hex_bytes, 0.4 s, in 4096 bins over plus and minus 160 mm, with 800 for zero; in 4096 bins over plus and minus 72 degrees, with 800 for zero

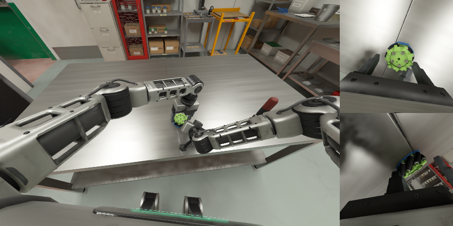R 103 495 341, -5 61 79, -88 -40 25, 0. L 58 474 360, -16 99 -4, 95 17 26, 88. Base. Head 5 50. Camera 516, 0 77 64, 100 0 0

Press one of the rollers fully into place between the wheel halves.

80F819804800800800FFF80682D7F880080080032C800800800800800
